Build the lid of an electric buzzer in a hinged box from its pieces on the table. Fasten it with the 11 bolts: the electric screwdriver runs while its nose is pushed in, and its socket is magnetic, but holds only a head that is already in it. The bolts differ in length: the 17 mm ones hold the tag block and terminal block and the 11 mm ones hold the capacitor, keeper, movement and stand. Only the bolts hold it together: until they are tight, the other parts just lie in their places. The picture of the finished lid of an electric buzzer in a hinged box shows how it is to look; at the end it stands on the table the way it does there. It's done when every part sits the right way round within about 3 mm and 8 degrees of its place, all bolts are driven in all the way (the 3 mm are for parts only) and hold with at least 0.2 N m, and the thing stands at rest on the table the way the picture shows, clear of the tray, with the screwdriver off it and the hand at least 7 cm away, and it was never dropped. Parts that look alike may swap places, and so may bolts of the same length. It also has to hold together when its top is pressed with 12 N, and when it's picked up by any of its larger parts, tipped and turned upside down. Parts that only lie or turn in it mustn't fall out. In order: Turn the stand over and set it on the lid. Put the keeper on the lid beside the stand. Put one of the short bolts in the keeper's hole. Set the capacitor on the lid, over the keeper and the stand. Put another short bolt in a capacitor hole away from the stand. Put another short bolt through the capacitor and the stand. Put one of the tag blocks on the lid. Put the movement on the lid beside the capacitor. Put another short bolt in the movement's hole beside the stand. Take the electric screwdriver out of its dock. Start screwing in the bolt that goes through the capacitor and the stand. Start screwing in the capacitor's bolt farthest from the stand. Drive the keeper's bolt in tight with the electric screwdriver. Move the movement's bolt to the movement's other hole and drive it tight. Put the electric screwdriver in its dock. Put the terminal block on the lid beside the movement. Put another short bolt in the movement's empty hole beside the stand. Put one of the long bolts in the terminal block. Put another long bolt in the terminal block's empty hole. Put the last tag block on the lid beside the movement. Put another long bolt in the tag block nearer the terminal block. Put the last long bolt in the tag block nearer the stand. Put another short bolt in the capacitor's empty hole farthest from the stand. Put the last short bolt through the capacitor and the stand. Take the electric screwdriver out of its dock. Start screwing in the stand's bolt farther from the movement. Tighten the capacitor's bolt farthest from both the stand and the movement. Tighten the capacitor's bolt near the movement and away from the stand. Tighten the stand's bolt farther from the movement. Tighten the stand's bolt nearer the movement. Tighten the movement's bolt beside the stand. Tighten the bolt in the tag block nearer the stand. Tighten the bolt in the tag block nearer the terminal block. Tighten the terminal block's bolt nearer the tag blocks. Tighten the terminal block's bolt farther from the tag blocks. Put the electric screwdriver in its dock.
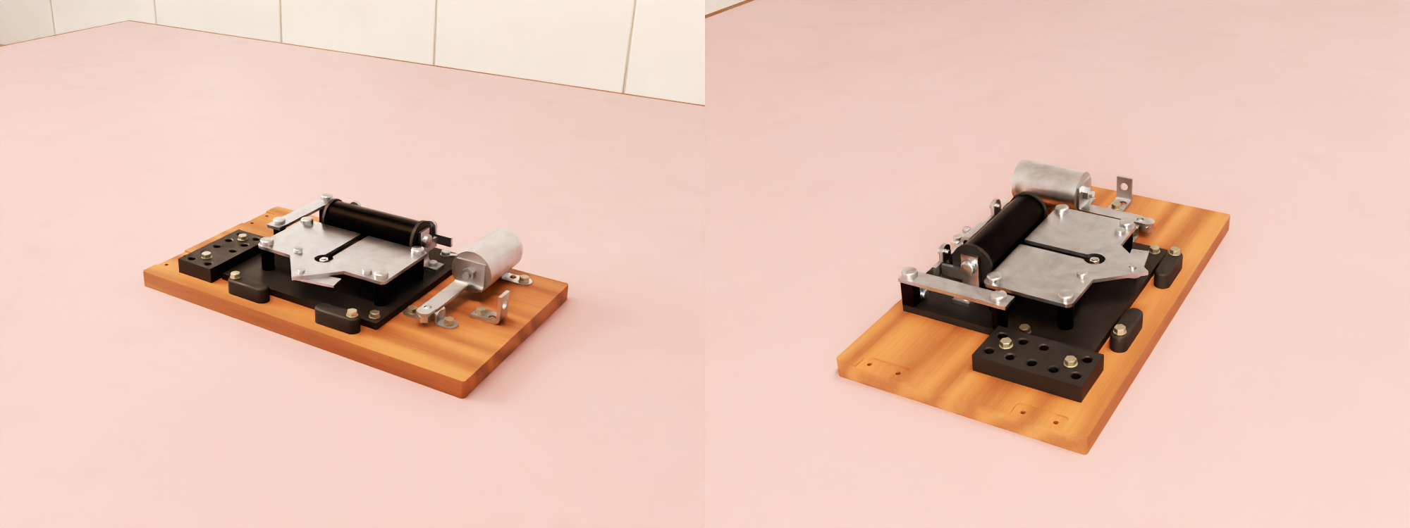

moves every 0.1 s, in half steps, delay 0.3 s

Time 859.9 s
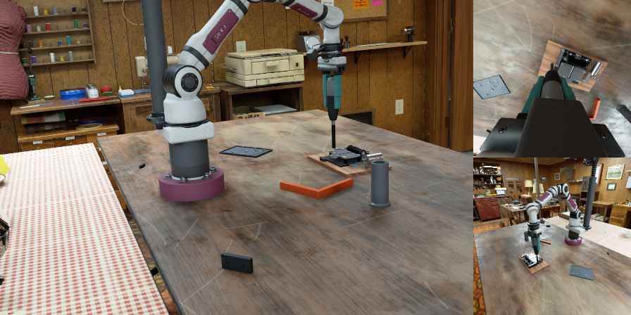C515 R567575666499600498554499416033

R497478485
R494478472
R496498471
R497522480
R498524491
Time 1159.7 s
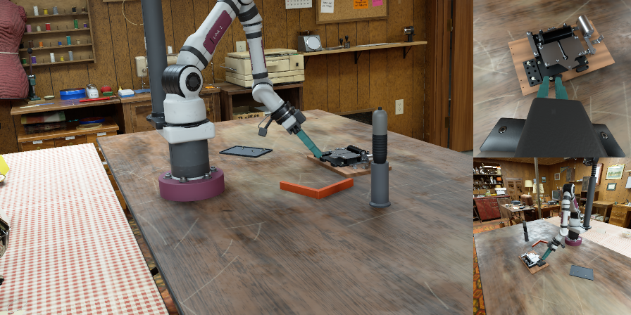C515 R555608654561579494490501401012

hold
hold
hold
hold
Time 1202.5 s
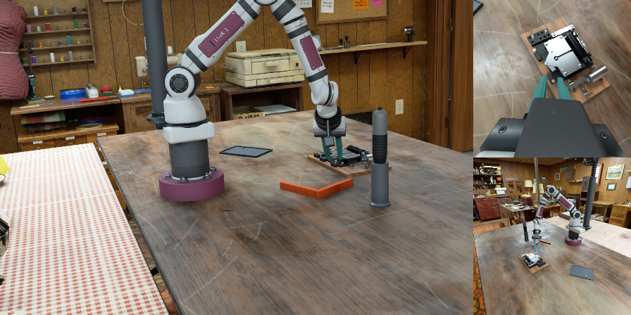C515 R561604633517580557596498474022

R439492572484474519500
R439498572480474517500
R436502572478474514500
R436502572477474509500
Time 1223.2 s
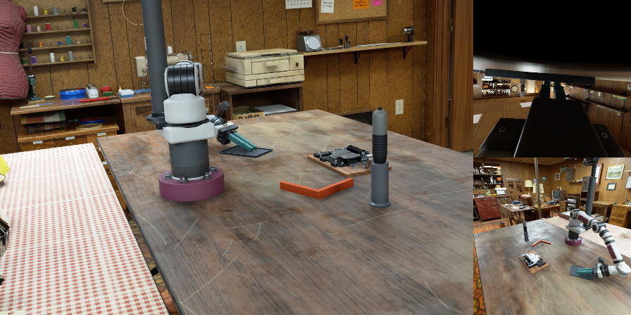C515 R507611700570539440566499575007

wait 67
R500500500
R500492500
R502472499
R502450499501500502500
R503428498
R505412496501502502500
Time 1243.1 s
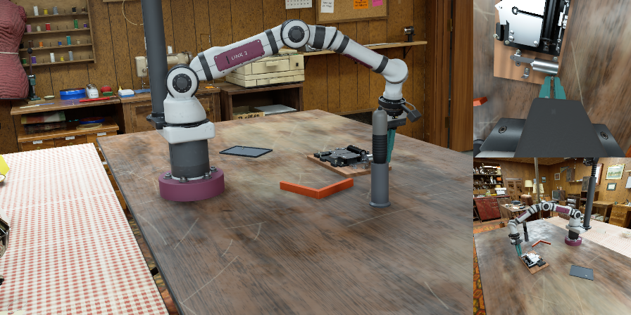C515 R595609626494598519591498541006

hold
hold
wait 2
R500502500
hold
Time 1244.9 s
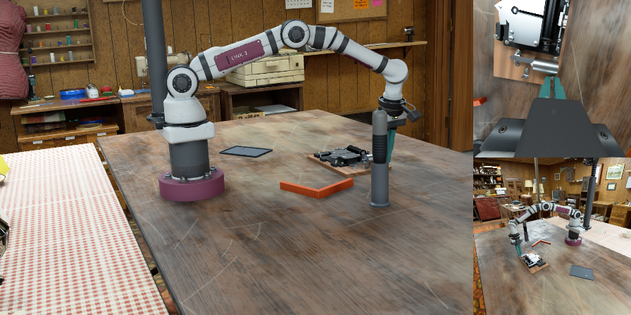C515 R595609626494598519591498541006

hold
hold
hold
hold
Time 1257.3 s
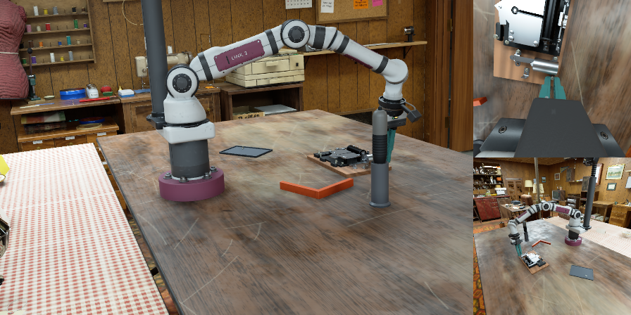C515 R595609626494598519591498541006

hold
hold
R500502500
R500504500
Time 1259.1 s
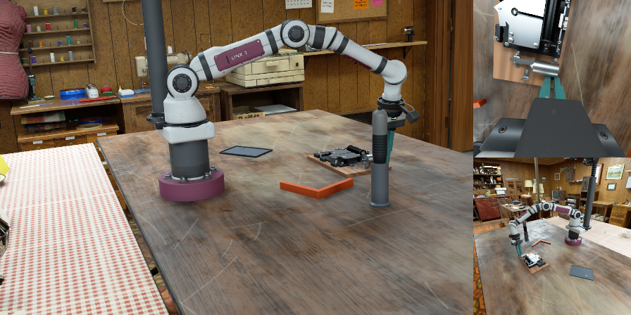C515 R595609627494598519591498541006

hold
hold
hold
hold
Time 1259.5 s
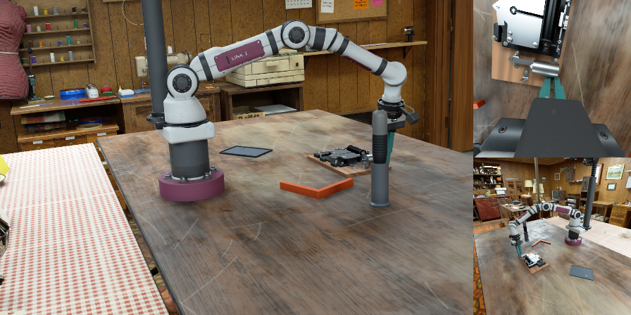C515 R595610627494598519591498541006

hold
hold
hold
R499502498500500500508
hold
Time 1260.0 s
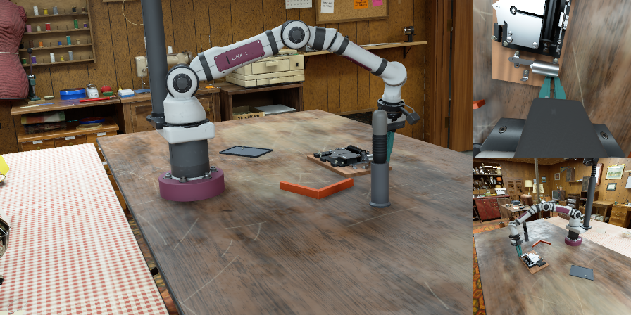C515 R595610627494598519591498541006

hold
hold
hold
hold
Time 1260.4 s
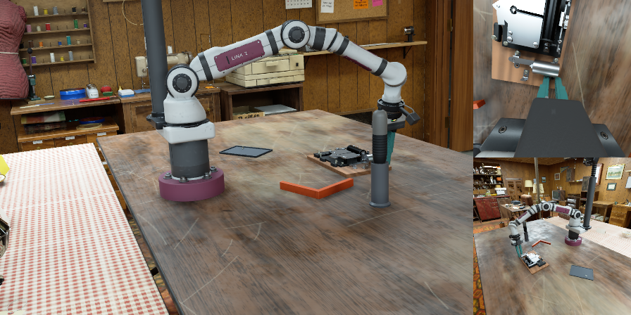C515 R594610627494598520591498541014

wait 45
R500498500
R502496499
R502492496
R502486496
R499476496
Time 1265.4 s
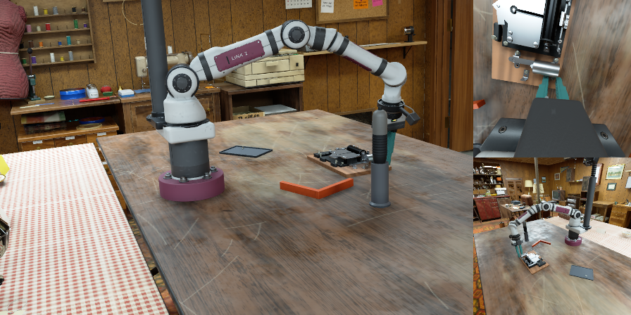C515 R594610627494598519591498541014

R498470497500502500500
R491466504
R481466514498502501508
R460466534497506502500
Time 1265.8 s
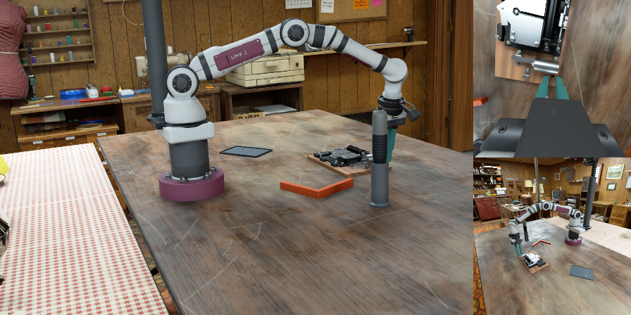C515 R595608626494598519591498541014

R442466553497508502500
R432468560497508502500
R431474561497510502500
R429482562495510504500
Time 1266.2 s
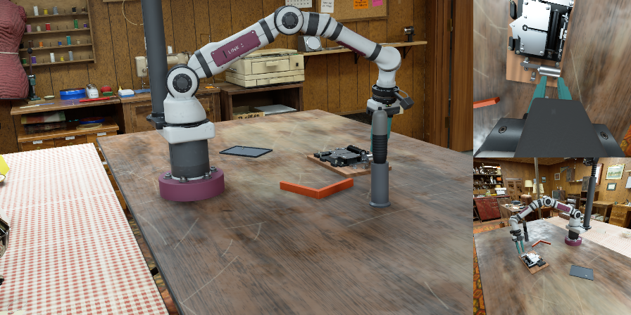C515 R592601628494598519592498539022

R427490566495510504500
R427492563497510502500
R428492561497510502500
R428494561497510502500
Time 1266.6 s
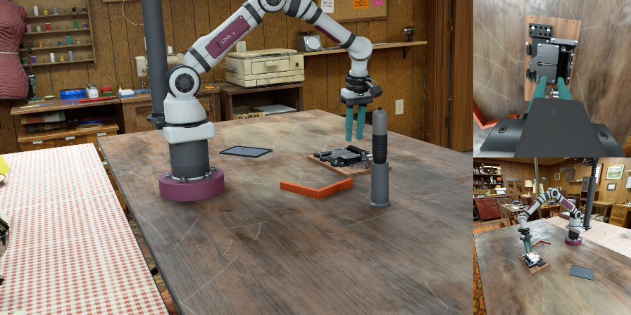C515 R575594643495599516595499532022

R427496563497510502500
R427500563495512504500
R426502565495512504500
R427500566497512502500
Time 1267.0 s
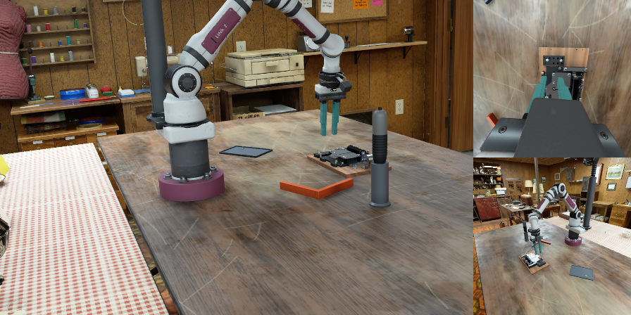C515 R562593655496599513597500525022

R430500567497512502500
R430504564496512501500
R429510562496512501500
R429514562497512500500
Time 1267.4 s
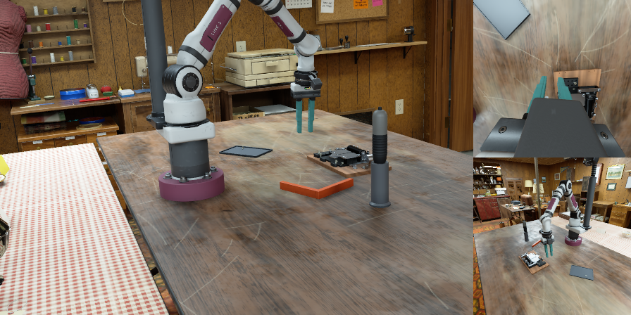C515 R544593670497599509599502516022

R432518563497512500500
R430516564497514500500
R430514564497512500500
R431516561497512500500
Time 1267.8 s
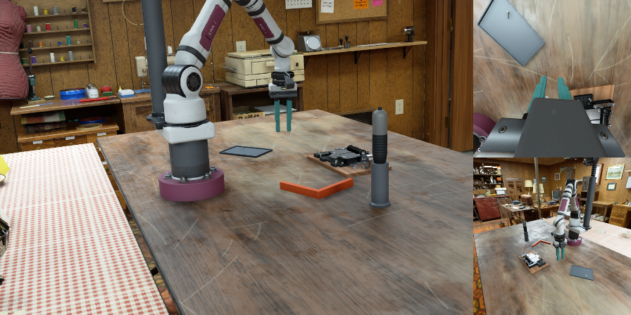C515 R529594684498600506600501506022

R432520560498512501500
R433524557498510501500
R436528552497510500500
R449532542
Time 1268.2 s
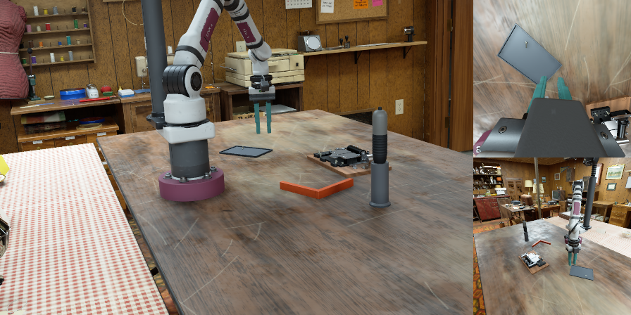C515 R514598697500600502600500497022

R462534533500506500500
R477528519
R492520509
hold
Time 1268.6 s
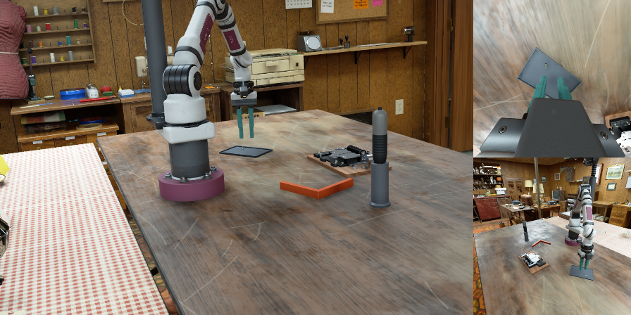C515 R501603708501600500600499490022

hold
R500500500
hold
hold
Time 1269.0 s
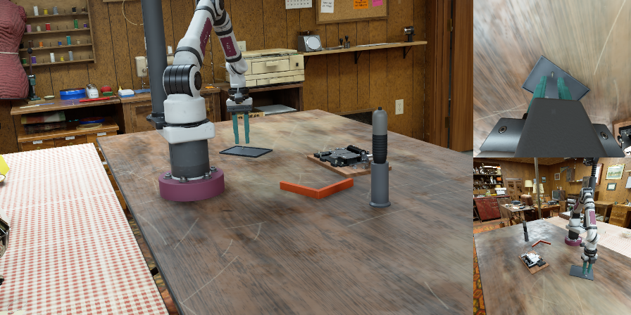C515 R498608710501600500599499489022

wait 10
R500502500500500500488
R501506502
R502510503
R501514502500498500500
R500516500500496500500
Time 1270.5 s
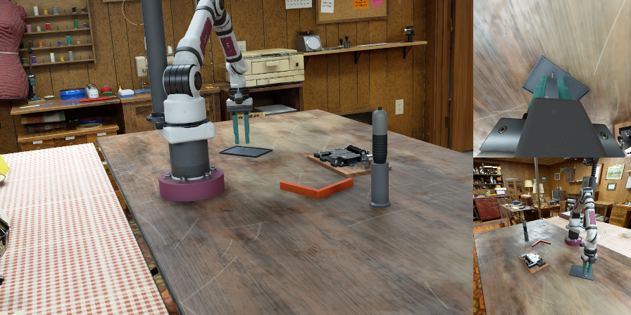C515 R498608710501600500599499489022

R500516500
R500512500
R498508501
hold
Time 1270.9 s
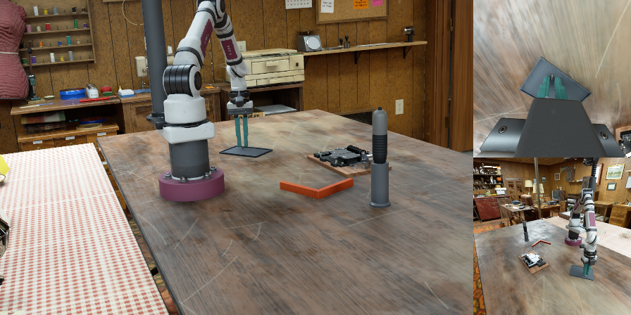C515 R499610711501600500599499490010

hold
R500500500500500500496
hold
hold
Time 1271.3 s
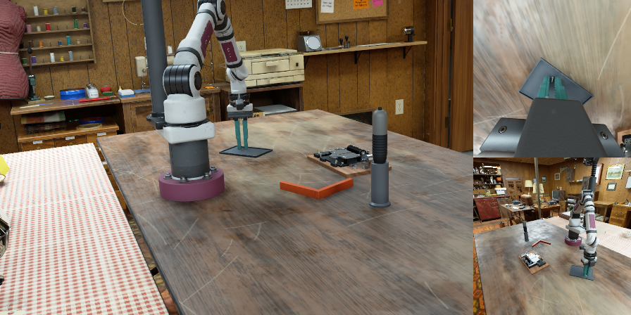C515 R498613711501600500600499490010

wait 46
R500498500
R501494502
R500490503500498500500
R498488501500490500500
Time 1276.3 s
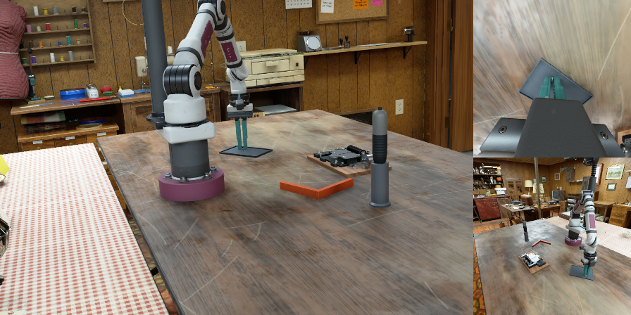C515 R498613711501600500600499490006

R500490500500482500500
R502496499500474500500
R500500500500466500500
R500500500500462500500
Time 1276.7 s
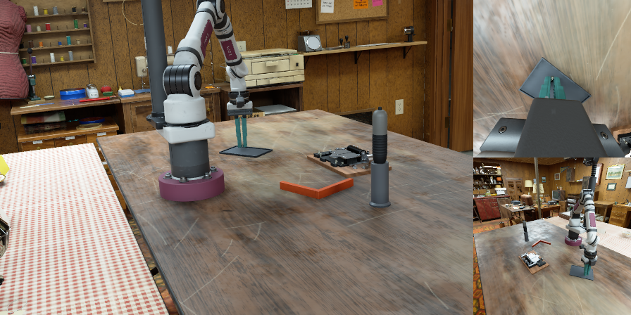C515 R498611711501600500600499494006

R501500502500462500500
R501500502500464500500
R502500499500464500500
R502498499500464500500
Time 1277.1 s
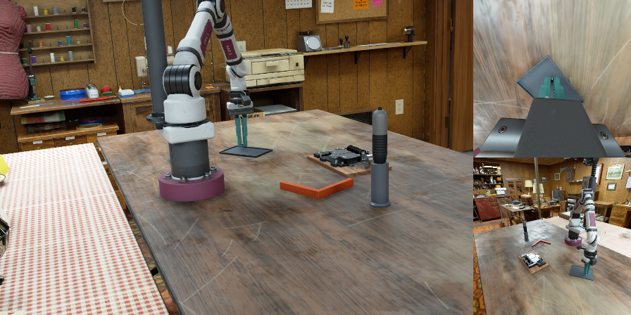C515 R499610711501600500598499521006

R502498499500464500500
R502500499500462500500
R503500500500462500500
R502500499500464500500
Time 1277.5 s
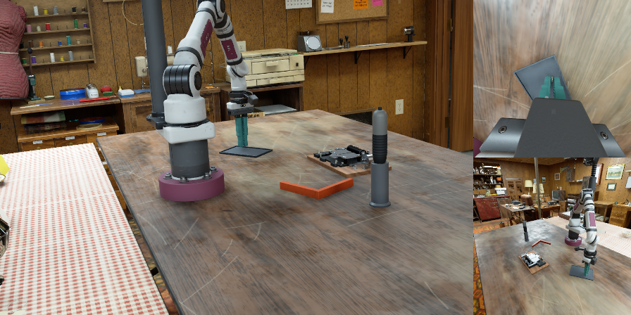C515 R499610711501600501590499543006

R502502499500464500500
R500500500500462500500
R500500500500464500500
R500500500502466499500
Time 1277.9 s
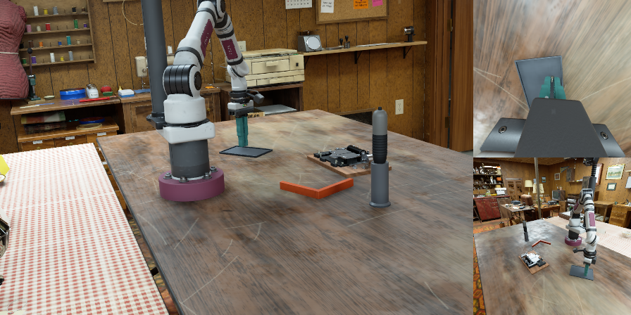C515 R500610710501600501572499569006

R502502499500470500500
R500508500500480500500
R501512502500490500500
R500510500
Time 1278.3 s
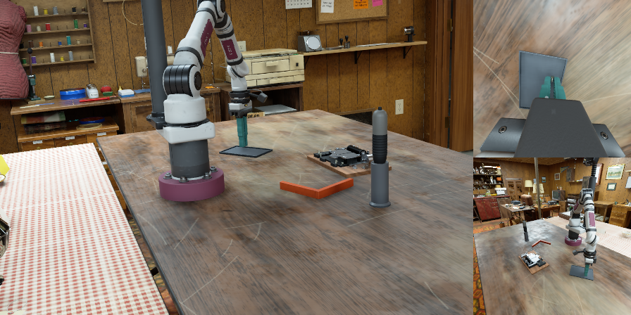C515 R500610710501600501551499586006

R500506500
R500504500
R500502500500500500504
hold
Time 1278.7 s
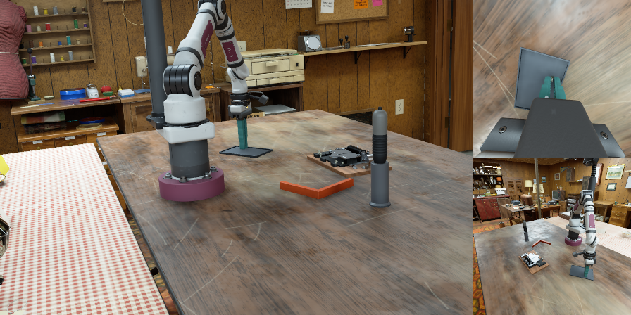C515 R500612710500600501545499589006

hold
hold
hold
hold
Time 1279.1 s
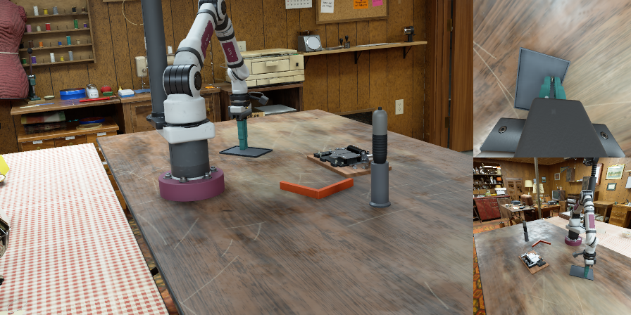C515 R500613710500600501545499589007

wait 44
R500496500
R500490500
R500488500496500495500
R500486500495500489500
R499488498490500480500
R499492498487500472512
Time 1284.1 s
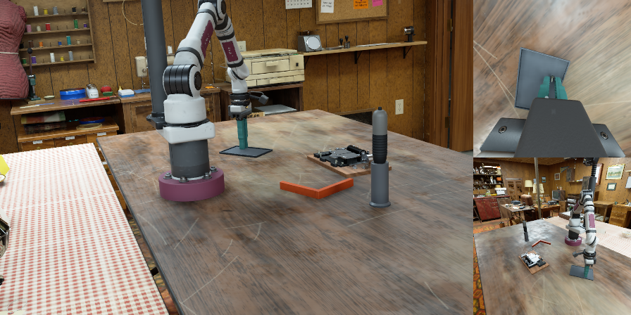C515 R500612710500600501545499589010

R498496501485500469500
R500496503484500467500
R498496501484500467500
R498496501484500467500
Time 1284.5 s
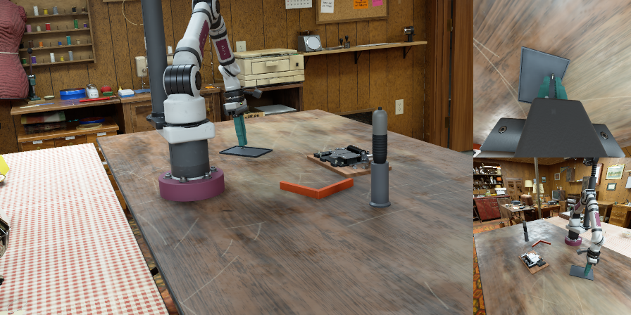C515 R500609710514599494545499589011

R500496500484500467500
R500496500484500467500
R498496501485500469500
R498496501486500468500
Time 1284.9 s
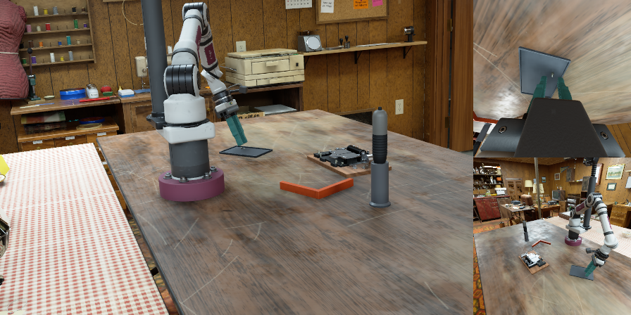C515 R499608711537591482544499590022

R500496500484500467500
R500496500484500467500
R498498501484500467500
R498498501484498467500
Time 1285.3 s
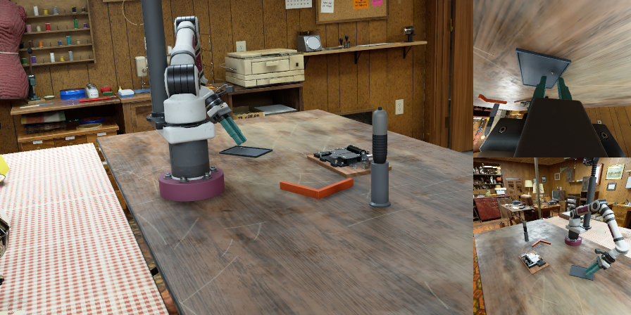C515 R499607711557577472545499590022

R500498500485498469500
R502496499486500471500
R500498500488500474500
R500500500490500480500
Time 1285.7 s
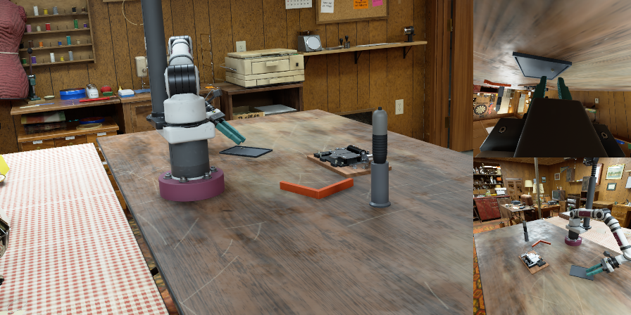C515 R499606711574557464544499590022

R500500500492500486500
R500500500496500491500
hold
R500500500499498498500
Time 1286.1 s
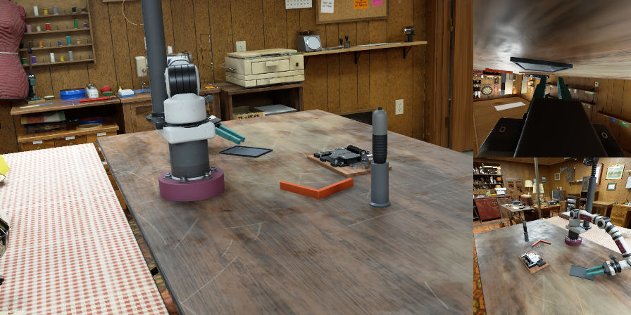C515 R498606711583539459544499590022

hold
hold
hold
hold
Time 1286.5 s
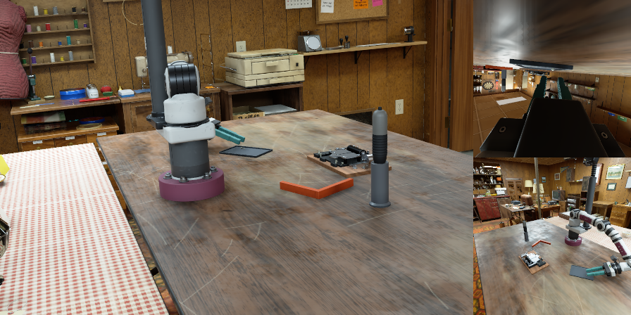C515 R498606711584535459544499590022

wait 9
R500500500500500500488
R500504500
R500508500
R502512499500502500500
R502516499
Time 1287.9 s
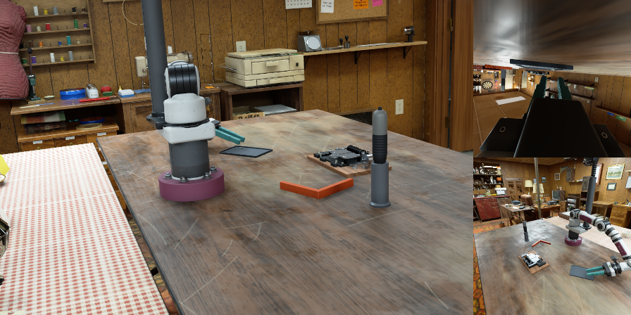C515 R498606711584535459544499590022

R503516500
R501516502
R500510500
R500506500
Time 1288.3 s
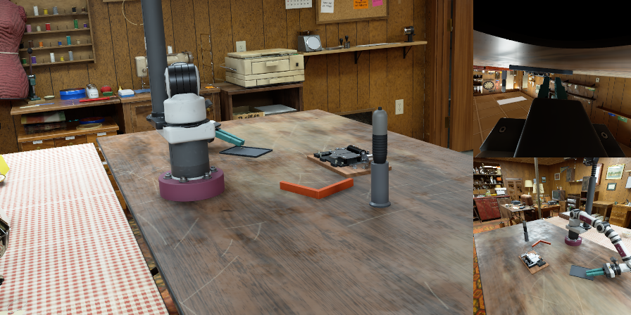C515 R498609711584535458545499589010

hold
hold
R500502500500500500496
hold
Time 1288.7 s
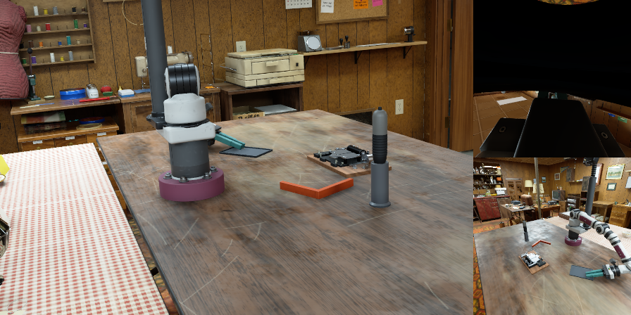C515 R499611711584535458545499589010

hold
hold
hold
hold
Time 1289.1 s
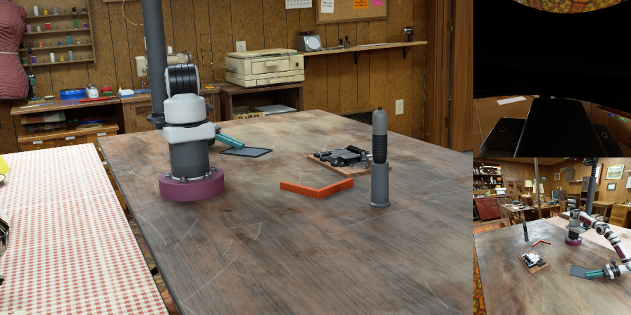C515 R499611711584534458545499589006

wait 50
R500500500
R500496500
R502486499
R505470494501502502500
R514458485502504506500
R526454471505508511500
R538454454507514517500
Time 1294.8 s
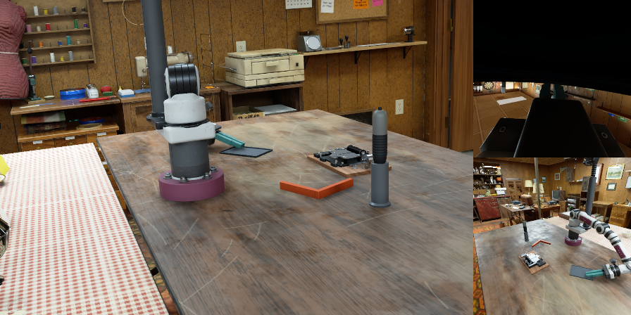C515 R499610711584534458545499589006

R549456442510518520500
R553462434512520523500
R552472429513522525500
R551480428516522525500
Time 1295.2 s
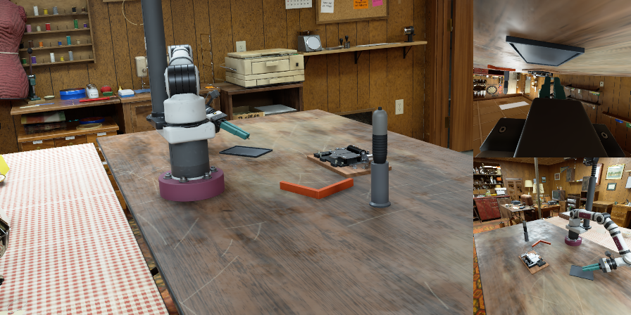C515 R504600705579543456549500587006

R550482426518522524500
R550482423518524524500
R550486423519524523500
R550490426521522522500
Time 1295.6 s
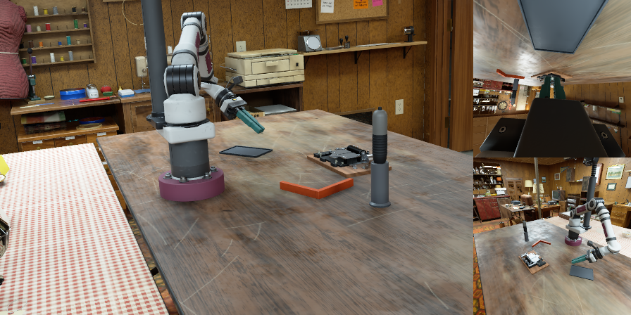C515 R516594690563561451561501579006

R547496433523522521500
R548500437523522521500
R550504436523522518500
R550506436525522517500
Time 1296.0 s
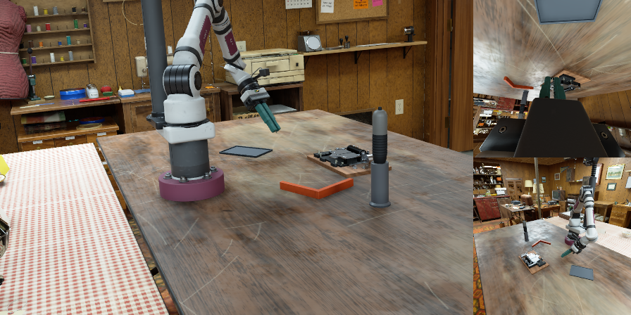C515 R527591674543577453573501568006

R553506436525522517500
R553506436525520514500
R553506434527520513500
R553508434528522511500
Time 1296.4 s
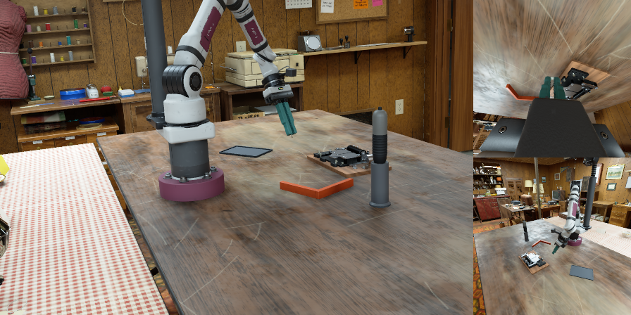C515 R537592660523590463583501555006

R554512435529522509500
R555516437528520507500
R556516434528520507500
R555520433528520507500
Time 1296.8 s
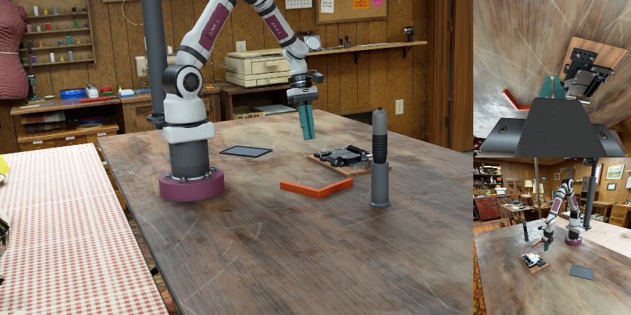C515 R548594646508598480591501542006

R554524435525520504500
R549528442523516501500
R538532454517512500500
R525532467512508499500
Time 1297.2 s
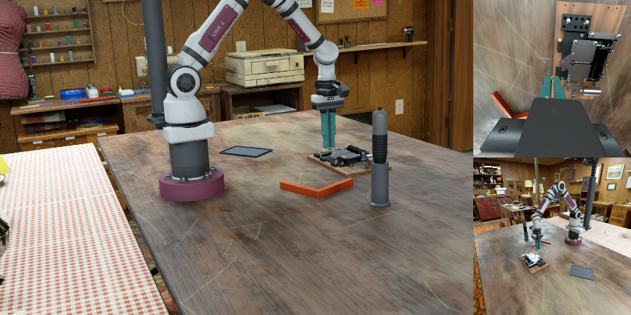C515 R558597634501600499596500529006

R513526481504504499500
R505518494502502499500
R502508499
hold
